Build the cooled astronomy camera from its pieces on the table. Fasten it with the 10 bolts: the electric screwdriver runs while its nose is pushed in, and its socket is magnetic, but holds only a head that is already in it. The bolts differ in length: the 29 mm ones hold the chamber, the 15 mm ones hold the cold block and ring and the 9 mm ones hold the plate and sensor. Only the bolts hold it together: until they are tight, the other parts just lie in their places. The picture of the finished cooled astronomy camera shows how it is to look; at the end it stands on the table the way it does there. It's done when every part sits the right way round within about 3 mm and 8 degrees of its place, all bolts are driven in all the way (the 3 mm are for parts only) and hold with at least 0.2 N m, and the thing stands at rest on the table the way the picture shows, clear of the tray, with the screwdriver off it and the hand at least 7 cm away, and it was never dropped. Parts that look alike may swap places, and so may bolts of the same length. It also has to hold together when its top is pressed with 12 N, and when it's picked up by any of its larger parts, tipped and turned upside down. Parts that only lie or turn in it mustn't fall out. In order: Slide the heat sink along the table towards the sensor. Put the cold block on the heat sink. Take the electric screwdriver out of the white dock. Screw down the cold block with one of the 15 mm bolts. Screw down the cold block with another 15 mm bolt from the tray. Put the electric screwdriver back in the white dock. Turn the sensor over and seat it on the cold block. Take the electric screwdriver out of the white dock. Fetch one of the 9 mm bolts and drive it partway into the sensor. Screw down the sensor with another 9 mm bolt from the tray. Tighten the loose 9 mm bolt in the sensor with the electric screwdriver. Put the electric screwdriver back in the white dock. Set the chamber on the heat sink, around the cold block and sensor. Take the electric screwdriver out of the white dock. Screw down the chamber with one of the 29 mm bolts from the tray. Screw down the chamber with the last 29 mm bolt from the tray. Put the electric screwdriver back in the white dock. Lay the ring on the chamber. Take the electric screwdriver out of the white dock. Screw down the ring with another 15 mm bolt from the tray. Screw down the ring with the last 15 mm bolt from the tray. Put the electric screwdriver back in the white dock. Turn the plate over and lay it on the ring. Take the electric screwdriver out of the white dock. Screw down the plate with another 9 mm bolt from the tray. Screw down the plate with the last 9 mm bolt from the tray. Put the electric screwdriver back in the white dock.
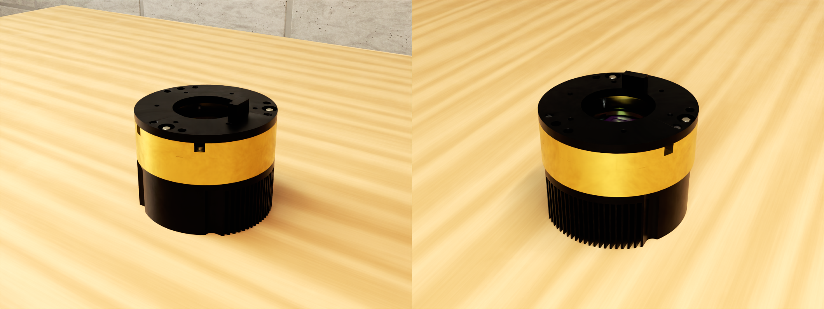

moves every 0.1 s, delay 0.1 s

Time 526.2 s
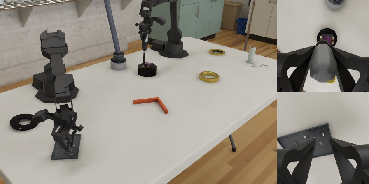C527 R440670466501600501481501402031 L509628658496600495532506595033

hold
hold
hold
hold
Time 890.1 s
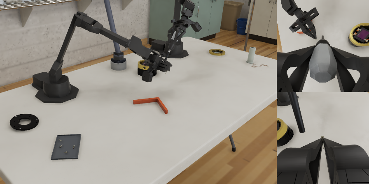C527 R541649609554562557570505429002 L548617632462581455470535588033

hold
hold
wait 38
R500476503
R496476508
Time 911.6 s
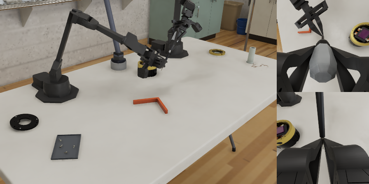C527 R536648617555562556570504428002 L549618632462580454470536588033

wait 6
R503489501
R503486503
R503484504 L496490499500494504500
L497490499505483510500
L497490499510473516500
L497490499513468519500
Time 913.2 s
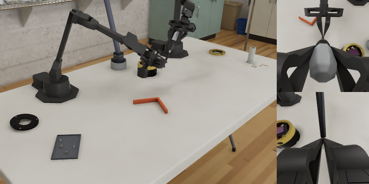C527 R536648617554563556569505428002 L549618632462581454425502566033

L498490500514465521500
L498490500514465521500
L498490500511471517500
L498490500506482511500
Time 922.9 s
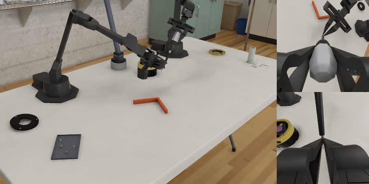C527 R536649616555562556569504428002 L548618632462581455407466518033

L498488500496501500500
L498488500492511495500
R503481503 L497488500487522488500
L497488500482530483500
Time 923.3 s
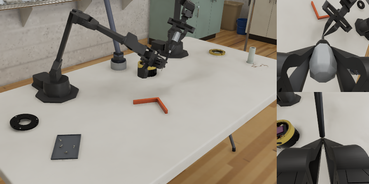C527 R536648616554563556569505428002 L548618632462581455408470524033

L497488500481534481500
L497488500480535481500
L497488500480535481500
L497488500480535481500
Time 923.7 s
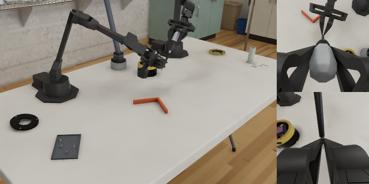C527 R536648616554563556569505428002 L548618632462581455420496560033

L497488500480535481500
L497488500480535481500
L497488499481533482500
L497488499485524487500
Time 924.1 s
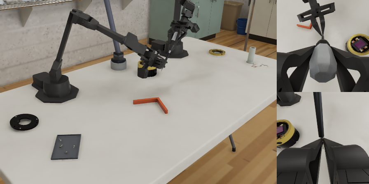C527 R536649616554563556569505428002 L548618632462581455453525584033

hold
hold
L497488499496502500500
hold
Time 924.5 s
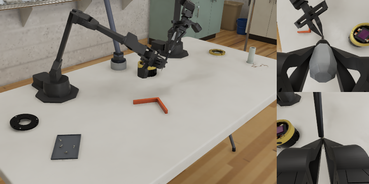C527 R536648616554563556569505428002 L548618632462581455469535588033

hold
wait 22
R503479504
R502474505
R501470506 L497488500499496503500
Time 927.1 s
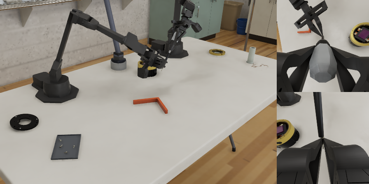C527 R536648616554563556569505428002 L548618632462581455470535588033

L497488500504486509500
L497488501509475515500
R502469504 L497488501512469519500
L497488501513466521500
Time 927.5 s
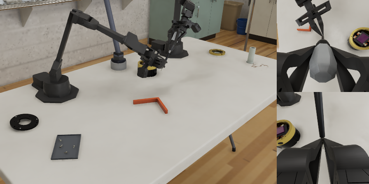C527 R536649617553564556568507427002 L548618632462581455456528586033

L497488501514465521500
L498488501514465521500
L498488501514465521500
L498488500514465521500
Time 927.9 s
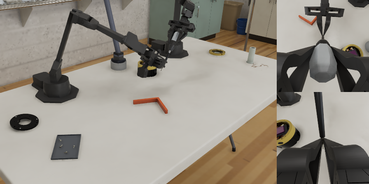C527 R536648617553564556569506427002 L548618632462581455423499564033

L498488500514465521500
L498488500512469518500
L499488500507479512500
hold
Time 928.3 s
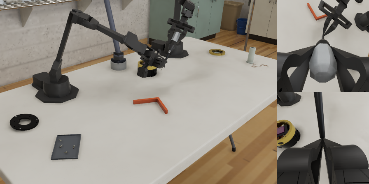C527 R536648617553564556569506428000 L548618632462581455408471527033

hold
hold
hold
hold
hold
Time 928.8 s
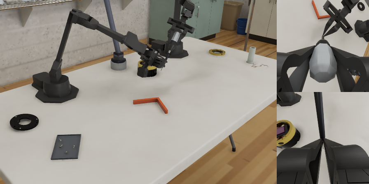C527 R536648617553564556569506428002 L548618632462581455408466517033

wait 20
R502472504501500494515
R502472504501500494514 L499488499495503499500
R502473503 L499488500493507496500
R501475501 L499487500492509496500
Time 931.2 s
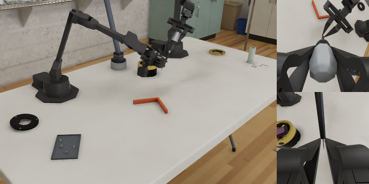C527 R536647617553564556569506428014 L548618632462581455408466518033

hold
L499487500495503499500
hold
hold
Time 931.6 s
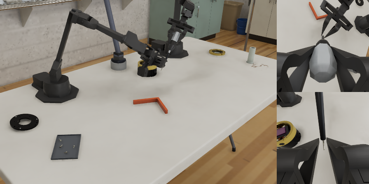C527 R536647618553563556569506428016 L548618632462581455408471526033

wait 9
R501477500
hold
hold
hold
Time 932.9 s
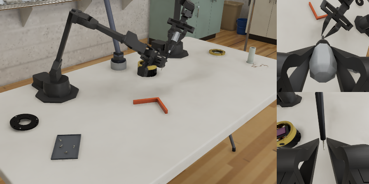C527 R536647618553563556569506428016 L548618632462581455408471526033

hold
hold
hold
hold
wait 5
